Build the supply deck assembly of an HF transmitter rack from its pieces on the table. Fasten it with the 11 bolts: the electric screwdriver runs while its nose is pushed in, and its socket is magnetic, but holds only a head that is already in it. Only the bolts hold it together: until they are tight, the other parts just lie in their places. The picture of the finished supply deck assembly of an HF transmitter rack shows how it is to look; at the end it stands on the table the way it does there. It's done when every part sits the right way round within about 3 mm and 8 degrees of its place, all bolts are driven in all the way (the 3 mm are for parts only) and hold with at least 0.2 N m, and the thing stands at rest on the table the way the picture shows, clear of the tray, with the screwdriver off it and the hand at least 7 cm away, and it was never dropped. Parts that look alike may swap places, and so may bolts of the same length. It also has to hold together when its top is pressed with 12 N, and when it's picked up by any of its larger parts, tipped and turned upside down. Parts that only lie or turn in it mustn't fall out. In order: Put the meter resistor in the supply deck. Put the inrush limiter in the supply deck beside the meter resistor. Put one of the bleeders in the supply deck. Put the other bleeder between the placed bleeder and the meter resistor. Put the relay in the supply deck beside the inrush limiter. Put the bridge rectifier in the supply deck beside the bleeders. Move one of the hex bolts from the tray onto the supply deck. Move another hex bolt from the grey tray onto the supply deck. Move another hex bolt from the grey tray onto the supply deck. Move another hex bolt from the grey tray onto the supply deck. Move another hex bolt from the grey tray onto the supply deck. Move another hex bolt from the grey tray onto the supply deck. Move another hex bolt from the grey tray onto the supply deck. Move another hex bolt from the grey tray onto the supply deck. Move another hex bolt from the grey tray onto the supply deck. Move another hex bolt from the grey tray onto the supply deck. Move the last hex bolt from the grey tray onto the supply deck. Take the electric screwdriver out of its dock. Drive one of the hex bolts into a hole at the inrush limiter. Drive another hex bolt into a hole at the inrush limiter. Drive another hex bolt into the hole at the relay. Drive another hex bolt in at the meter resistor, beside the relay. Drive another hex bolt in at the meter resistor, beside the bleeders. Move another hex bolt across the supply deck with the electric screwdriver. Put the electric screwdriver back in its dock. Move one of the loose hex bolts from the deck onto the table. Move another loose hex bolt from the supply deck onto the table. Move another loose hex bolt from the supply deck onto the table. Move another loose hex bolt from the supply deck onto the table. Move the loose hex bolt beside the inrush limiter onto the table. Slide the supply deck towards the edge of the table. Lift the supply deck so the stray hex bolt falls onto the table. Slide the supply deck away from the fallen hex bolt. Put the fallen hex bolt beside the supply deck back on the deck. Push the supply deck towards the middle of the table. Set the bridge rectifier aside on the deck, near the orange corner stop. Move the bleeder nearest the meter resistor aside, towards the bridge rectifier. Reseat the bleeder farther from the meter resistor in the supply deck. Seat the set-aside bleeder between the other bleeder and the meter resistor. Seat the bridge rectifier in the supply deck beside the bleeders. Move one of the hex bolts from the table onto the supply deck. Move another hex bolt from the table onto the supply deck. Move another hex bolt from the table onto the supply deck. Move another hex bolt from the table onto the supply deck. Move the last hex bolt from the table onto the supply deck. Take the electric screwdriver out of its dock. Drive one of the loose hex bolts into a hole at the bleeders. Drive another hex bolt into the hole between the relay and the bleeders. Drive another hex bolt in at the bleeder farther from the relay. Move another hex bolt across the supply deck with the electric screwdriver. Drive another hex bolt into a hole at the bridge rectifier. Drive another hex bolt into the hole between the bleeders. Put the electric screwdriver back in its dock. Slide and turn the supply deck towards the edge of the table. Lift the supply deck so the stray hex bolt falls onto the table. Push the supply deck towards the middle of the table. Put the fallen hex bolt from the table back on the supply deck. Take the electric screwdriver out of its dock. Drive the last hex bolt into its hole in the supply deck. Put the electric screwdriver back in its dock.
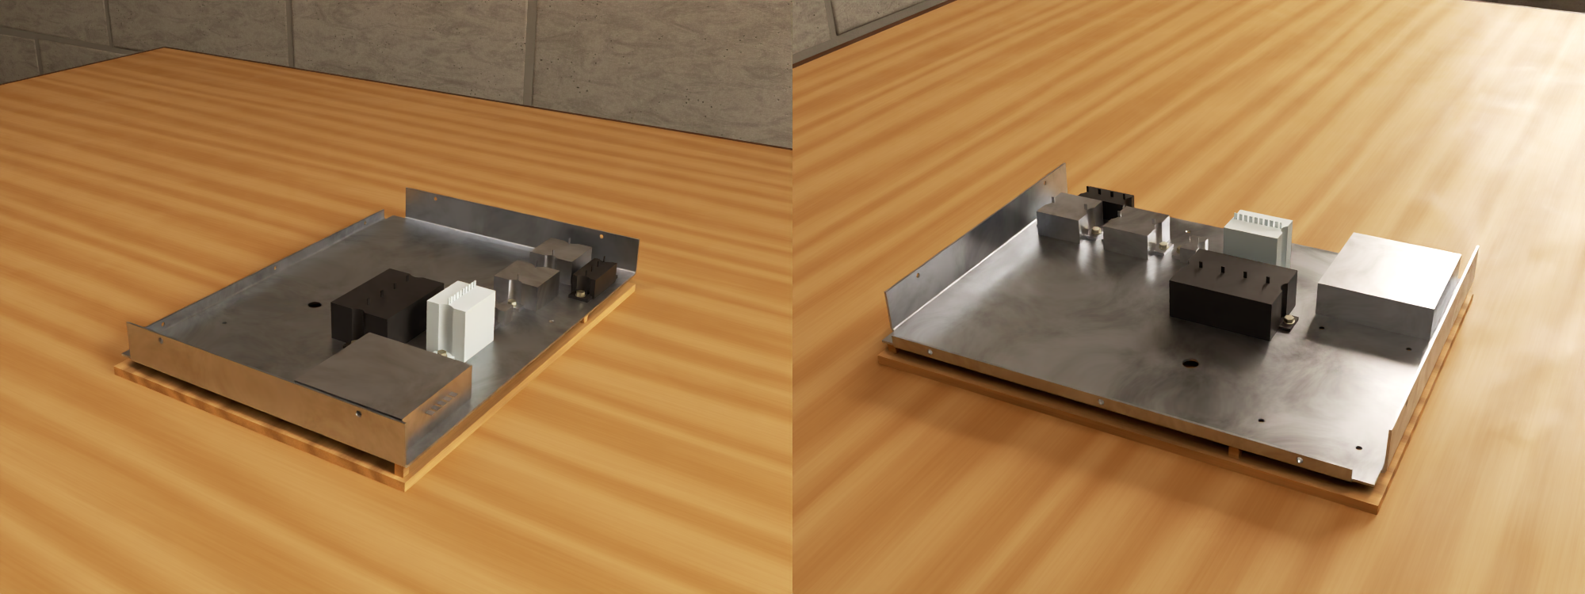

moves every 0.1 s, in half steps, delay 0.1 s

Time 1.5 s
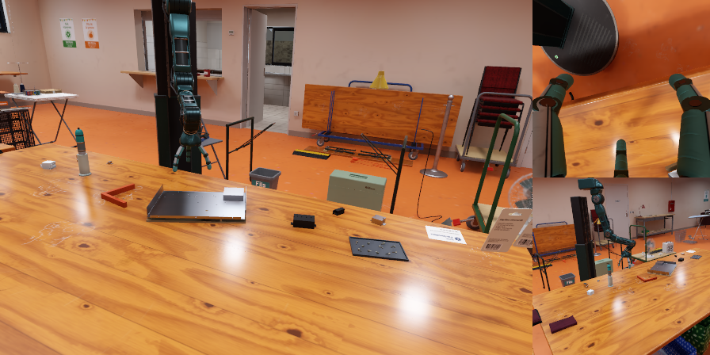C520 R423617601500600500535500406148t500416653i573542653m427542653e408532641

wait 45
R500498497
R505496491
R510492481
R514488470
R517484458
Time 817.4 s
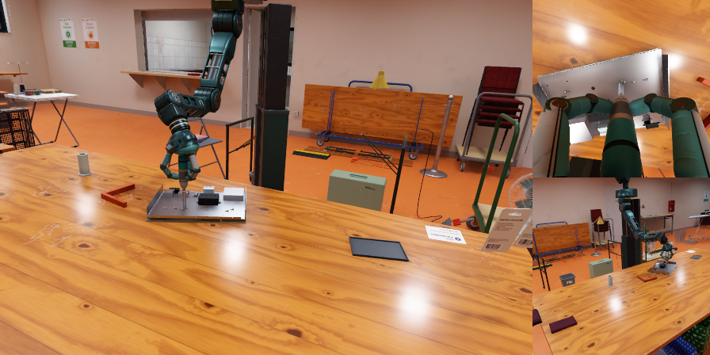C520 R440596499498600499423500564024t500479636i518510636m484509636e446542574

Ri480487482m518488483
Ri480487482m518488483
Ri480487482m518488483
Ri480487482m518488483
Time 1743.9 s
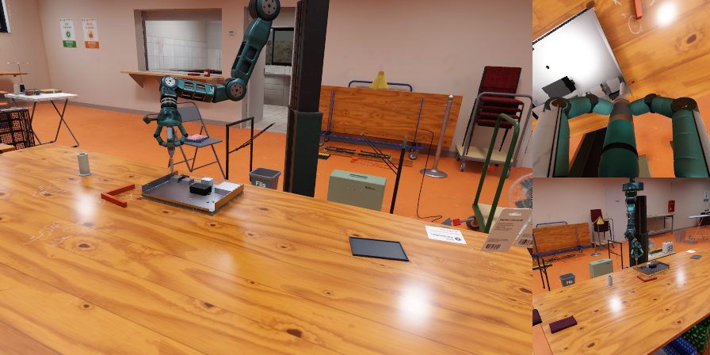C520 R412589565501600498479502598024t500479635i518510634m483510634e469534609

Rm517498489
Rm517498489
Rm517498489
Rm517498489
Rm517498489
Rm517498489
Rm517498489
Rm517498489
Rm517498489
Rm517498489
Rm517498489
Rm517498489
R500500500m517498489
R500506500m517498489
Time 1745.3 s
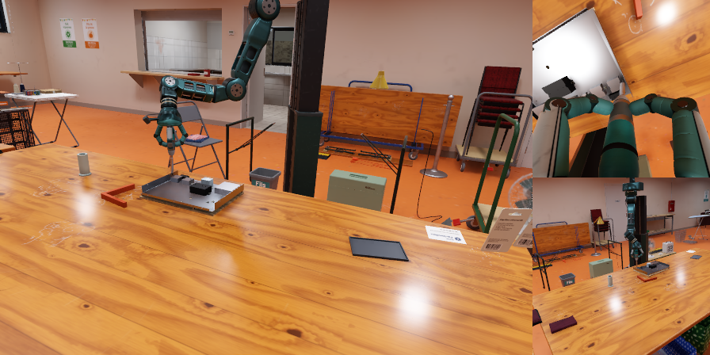C520 R412589565501600498479502598024t500479635i518510634m483510634e469534609

R500512500m517498489
R500516500m517498489
R500516500m517498489
R502512499m517498489
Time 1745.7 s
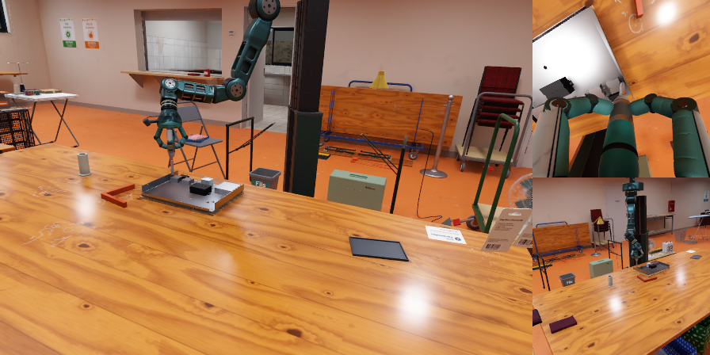C520 R412592565502600498479502598024t500479635i518510634m483510634e468534609

Rm517498489
Rm517498489
Rm517498489
Rm517498489
Rm517498489
Rm517498489
Rm517498489
R500500500m517498489
R500502500m517498489
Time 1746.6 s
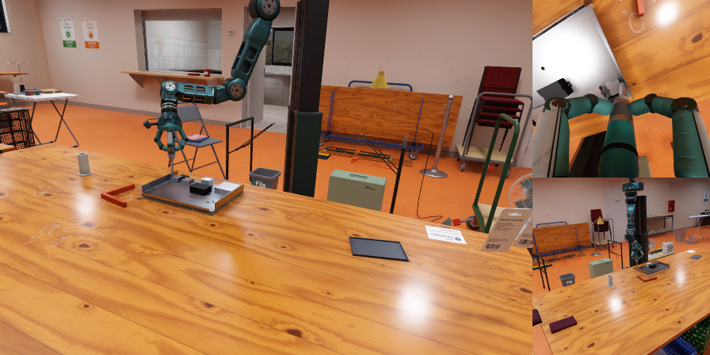C520 R412593565501600498479502598024t500479635i518510634m483510634e469534608

R498504501m517498489
R498504501m517498489
R500502503m517498489
Rm517498489
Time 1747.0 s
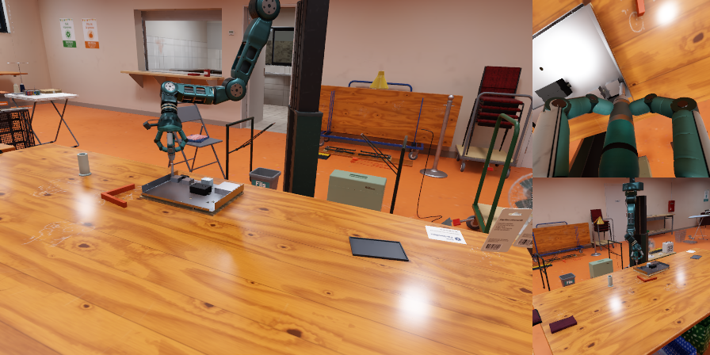C520 R412595565502600498479502598024t500479635i518510634m483510634e468534608

Rm517498489
Rm517498489
Rm517498489
Rm517498489
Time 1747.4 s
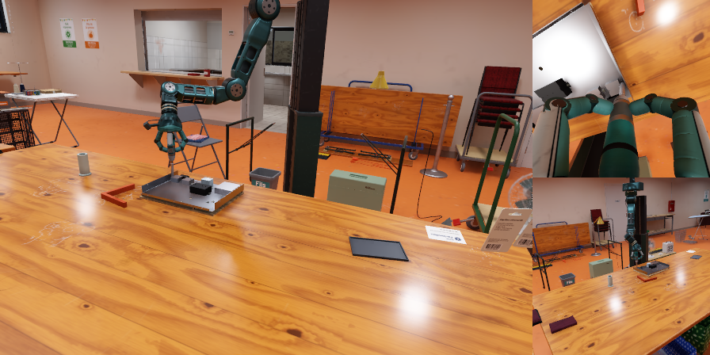C520 R412595566502600498479502598024t500479635i518510634m483510634e468534609

Rm517498489
R500500500m517498489
Rm517498489
R500500500m517498489
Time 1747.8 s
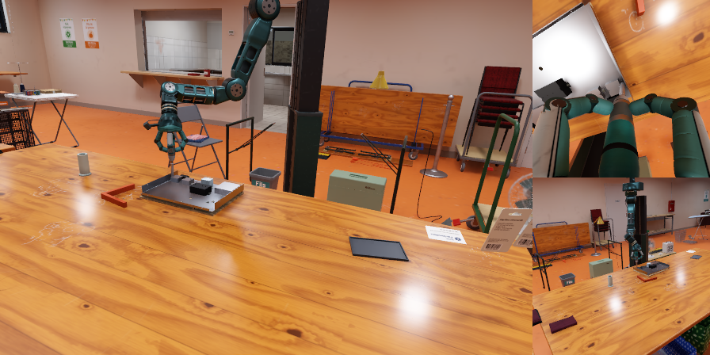C520 R412595566502600498479502598024t500479635i518510634m483510634e468534609

Rm517498489
Rm517498489
Rm517498489
Rm517498489
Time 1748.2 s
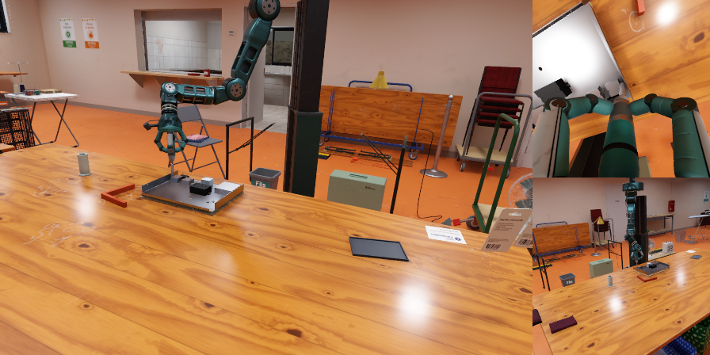C520 R412595566502600498479502598024t500479635i518510634m483510634e468534609

Rm517498489
Rm517498489
Rm517498489
R500500500m517498489
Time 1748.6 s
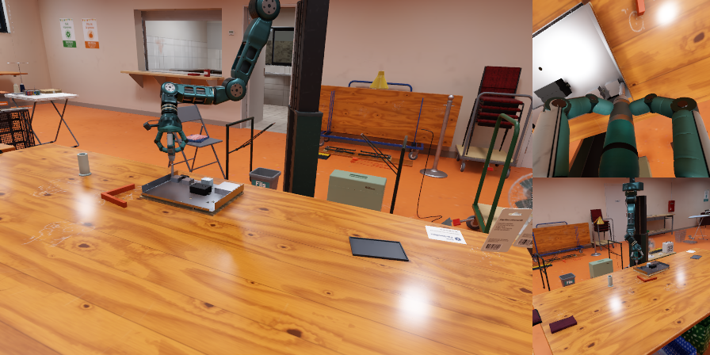C520 R412595566502600498479502598024t500479635i518510634m483510634e468534609

Rm517498489
R500500500m517498489
Rm517498489
Rm517498489
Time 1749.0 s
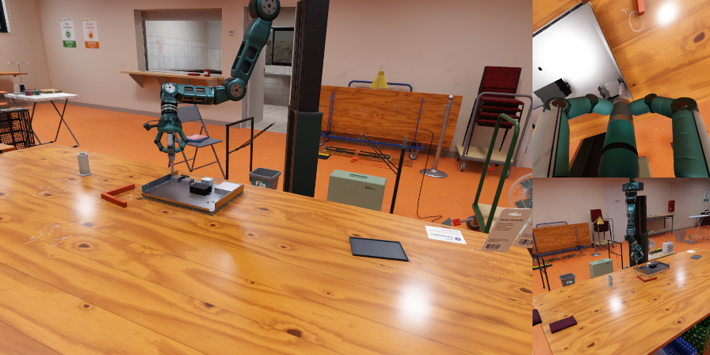C520 R412595565502600498479502598024t500479635i518510634m483510634e468534609

Rm517498489
Rm517498489
Rm517498489
R500500500m517498489
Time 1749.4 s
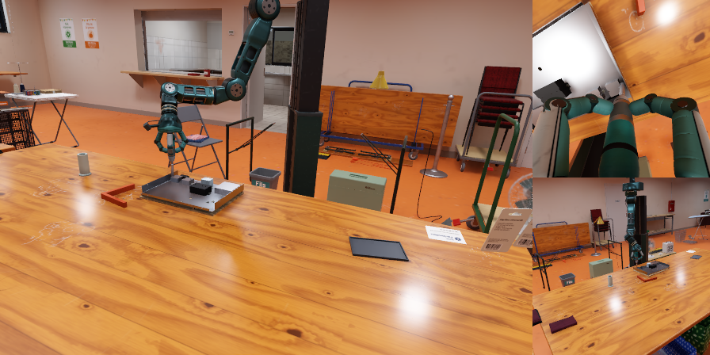C520 R412595565502600498479502598024t500479635i518510634m483510634e468534609

Rm517498489
R500502500m517498489
Rm517498489
Ri482490486m517498490
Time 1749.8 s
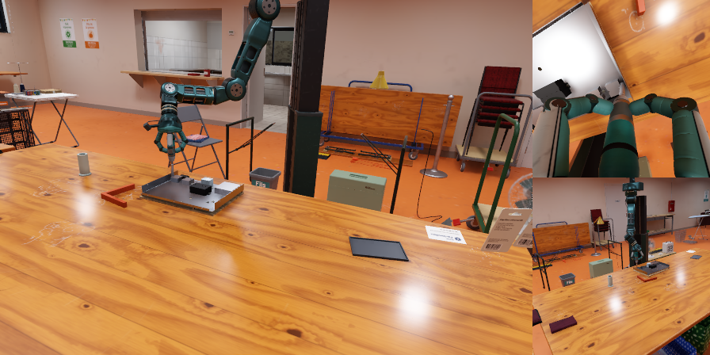C520 R412595565502600498479502598024t500479635i518510634m483510634e468534608

Rm517498490
Rm517498490
Rm517498490
Rm517498490
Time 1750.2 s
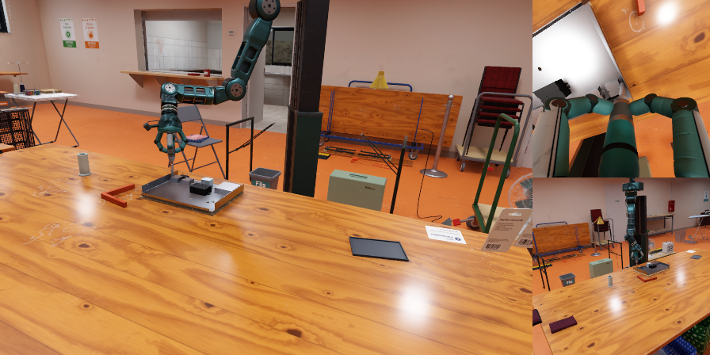C520 R412595565502600498479502598024t500479635i518510634m483510634e468534608

Rm517498490
Rm517498490
Rm517498490
Rm517498490
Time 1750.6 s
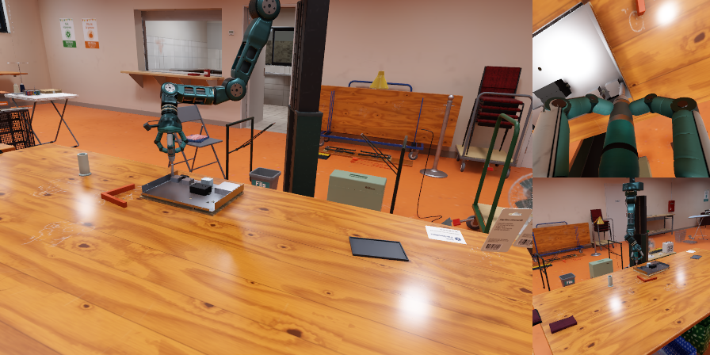C520 R412595565501600498479502598024t500479635i518510634m483510634e468534608

Rm517498490
Rm517498490
Rm517498490
Rm517498490
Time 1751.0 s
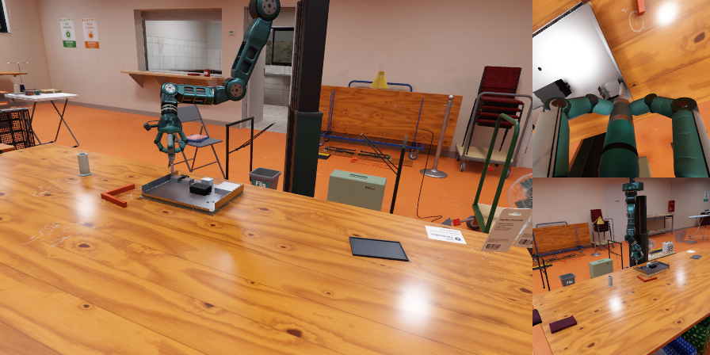C520 R412595565501600498479502598024t500479635i518510634m483510634e468534608

Rm517498490
Rm517498490
Rm517498490
Rm517498490
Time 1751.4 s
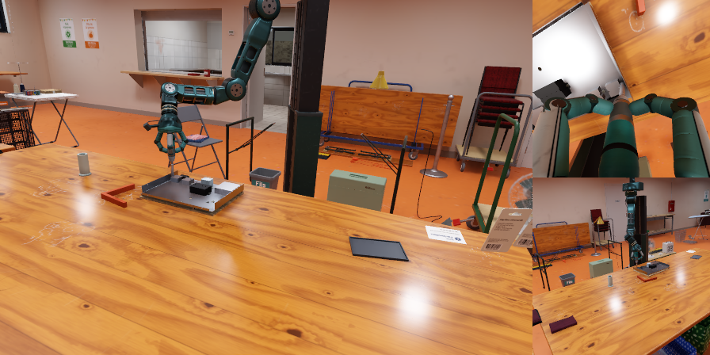C520 R412595565501600498479502598024t500479635i518510634m483510634e468534608

Rm517498490
Rm517498489
Rm517498489
Rm517498489
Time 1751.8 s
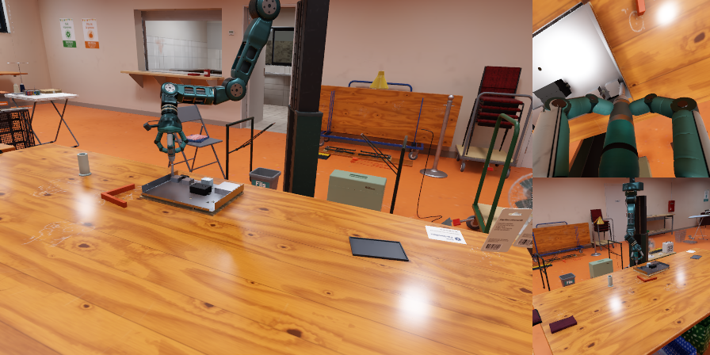C520 R412595565501600498479502598024t500479635i518510634m483510634e468534608

Rm517498490
Rm517498490
Rm517498489
Rm517498489
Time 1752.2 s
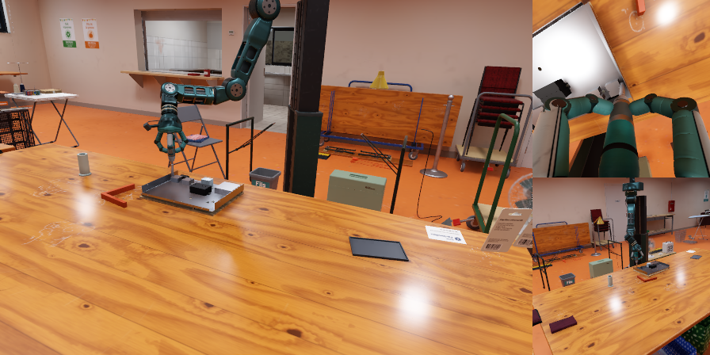C520 R412595565501600498479502598024t500479635i518510634m483510634e468534608

Rm517498489
Rm517498489
Rm517498489
Rm517498489
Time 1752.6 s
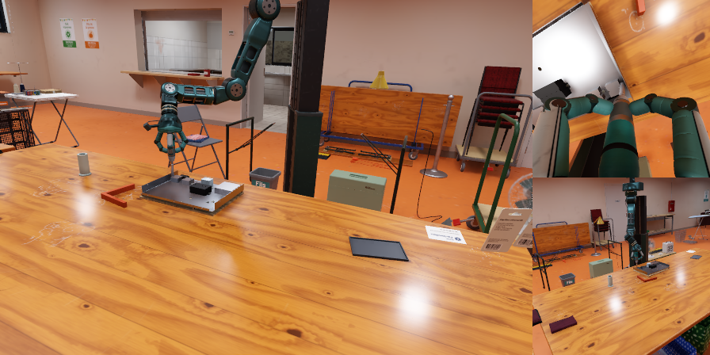C520 R412595565501600498479502598024t500479635i518510634m483510634e468534608

Rm517498489
Rm517498489
Rm517498489
Rm517498489
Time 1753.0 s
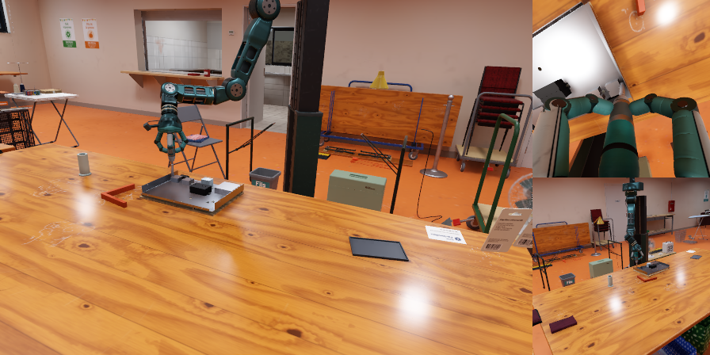C520 R412595565501600498479502598024t500479635i518510634m483510634e468534608

Rm517498489
Rm517498489
Rm517498489
Rm517498489
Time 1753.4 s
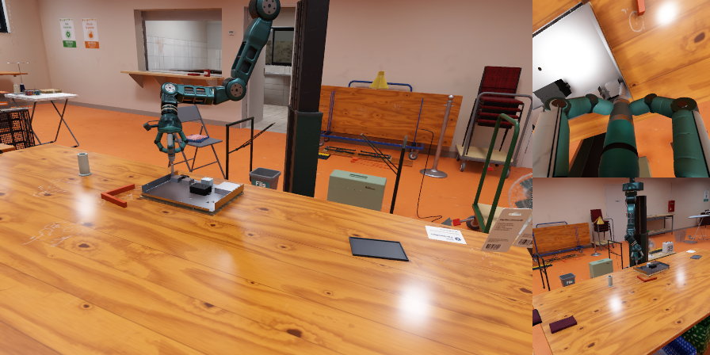C520 R412595565501600498479502598024t500479635i518510634m483510634e468534608

Rm517498489
Rm517498489
R497500500m517498489
Rm517498489
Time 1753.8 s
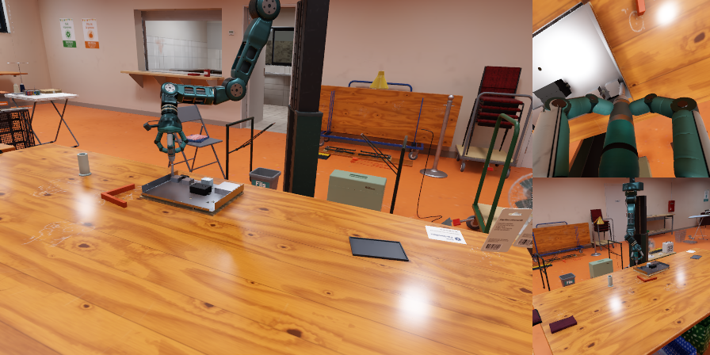C520 R412595565501600498479502598024t500479635i518510634m483510634e468534608

Rm517498489
R499500498m517498490
R502500496m517498490
R505500496m517498490
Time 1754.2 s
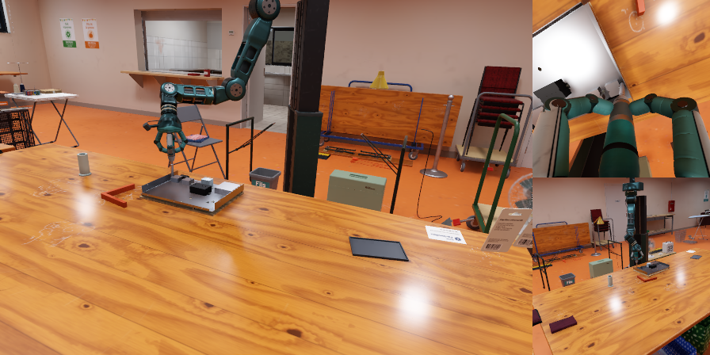C520 R412595565502600498479502598024t500479635i518510634m483510634e468534608

R506502501m517498489
R504502505m517498489
R498502504m517498489
R496502501m517498489
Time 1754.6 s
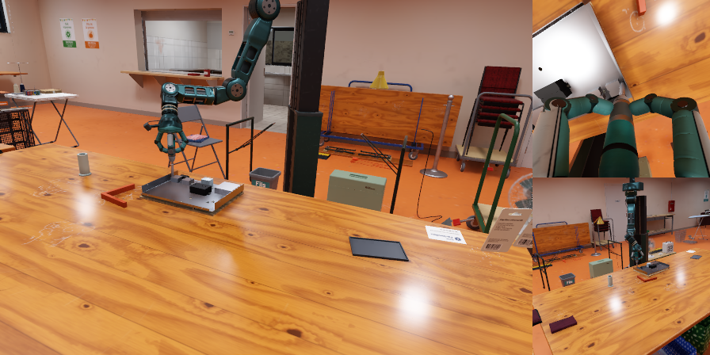C520 R413596565501600498479502598024t500479635i518510634m483510634e469534609

R497500497m517498489
R500500497m517498489
R503500500m517498489
R504500505m517498489
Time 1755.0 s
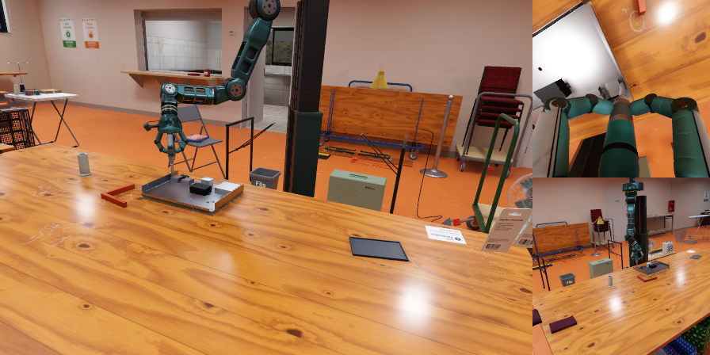C520 R412596565502600498479502598024t500479635i518510634m483510634e468534608

R501500502m517498489
R500502500m517498489
R499504498m517498489
R500506500m517498489
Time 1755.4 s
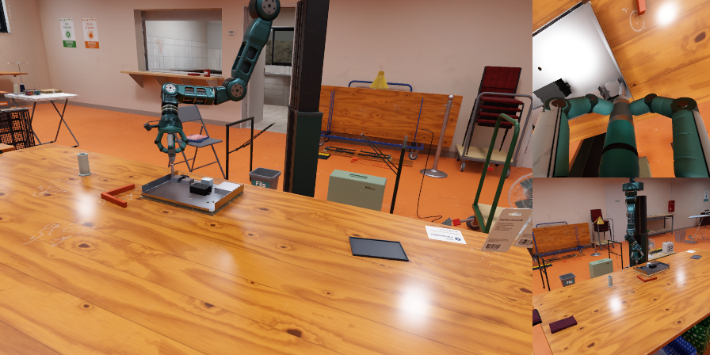C520 R413596565501600498479502598024t500479635i518510634m483510634e469534609

R500508497m517498489
R500508497m517498490
R502508499i483490487m517498489
Rm517498489
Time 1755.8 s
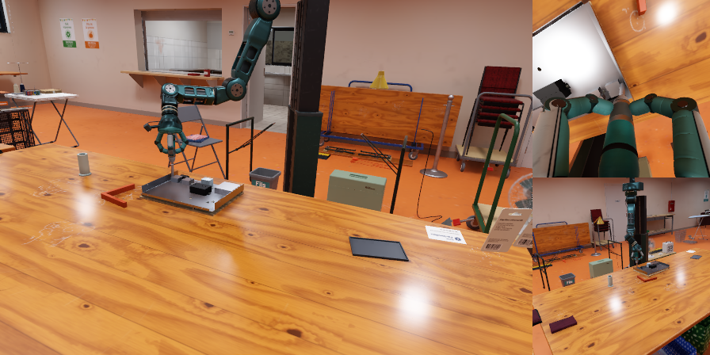C520 R413596565501600498479502598024t500479635i518510634m483510633e468534608

R503508500m517498490
Rm517498490
R501508502m517498490
R498508501m517498490
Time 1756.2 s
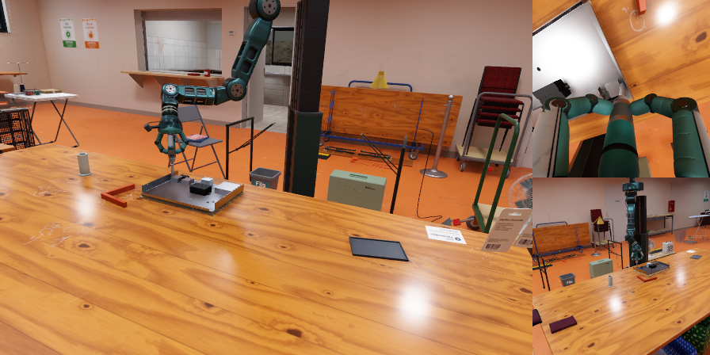C520 R413596565501600498479502598024t500479634i518510634m483510633e469534608

Rm517498490
R499508498m517498490
R500508497m517498490
R502506496m517498490
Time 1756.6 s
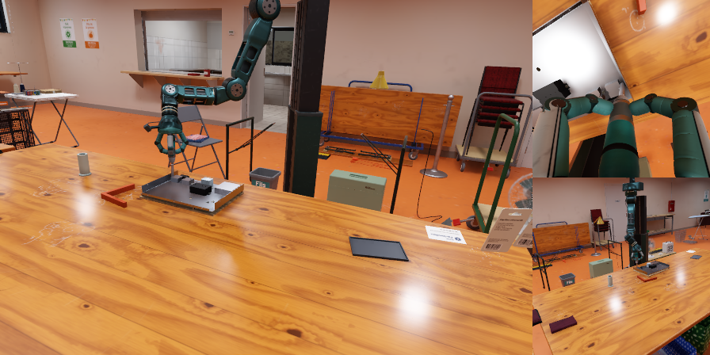C520 R413597565501600498479502598024t500479634i518510634m483510633e468534608

Rm517498490
R502508499m517498490
Rm517498490
Rm517498490
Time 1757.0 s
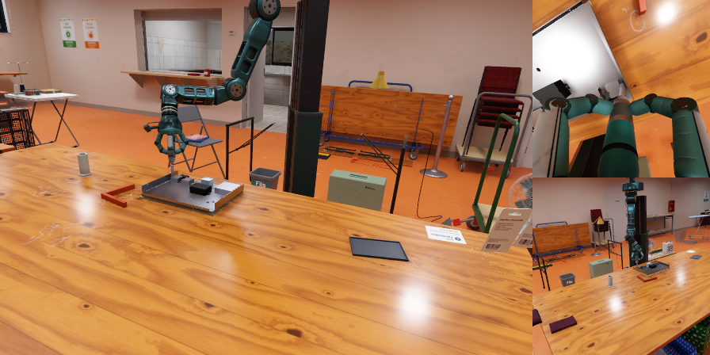C520 R413597565501600499479501598024t500479634i518510634m483510633e468534608

Rm517498490
Rm517498490
Rm517498490
Rm517498490
